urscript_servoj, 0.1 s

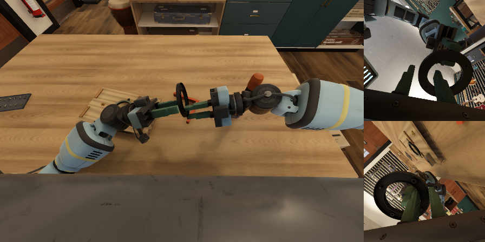R joints 107 51 -96 119 -39 21 49, 431 -21 153, 1 95 -31, -50 -26 -82, 19. L joints 51 34 -38 114 140 -42 -55, 417 20 201, 0 -95 31, 86 -17 -49, 38. Torso joints 365. Base. Camera 197 1 490, 51 1 -86, 1 -100 0
servoj([1.8705, 0.8882, -1.6821, 2.0743, -0.6799, 0.3630, 0.8535]) # right
rq_move(211) # right
servoj([0.8859, 0.5862, -0.6672, 1.9865, 2.4519, -0.7370, -0.9667]) # left
rq_move(167) # left
set_torso([0.365])
set_base([0.000, 0.000, 0.0000])

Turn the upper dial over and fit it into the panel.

rq_move(254) # right
servoj([0.8956, 0.5823, -0.6769, 1.9928, 2.4453, -0.7196, -0.9495]) # left
